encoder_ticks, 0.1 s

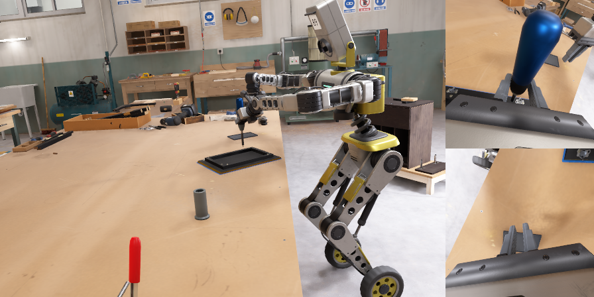R joints 67 80 -57 119 -89 101 -83, 354 -354 123, 0 0 -100, 86 51 0, 14. L joints 89 19 -95 93 -90 24 -1, 483 -144 159, 23 -84 -50, -96 -26 0, 34. Torso joints 302. Base. Camera 937 1622 521, -19 -95 -26, -97 22 -8
2808,2956,1398,3398,1041,3192,1106,14,3061,2263,969,3105,1024,2326,2033,34,302,0,0,2048

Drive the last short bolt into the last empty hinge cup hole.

2808,2957,1398,3399,1041,3192,1106,14,3064,2262,967,3108,1016,2323,2044,24,302,0,0,2048
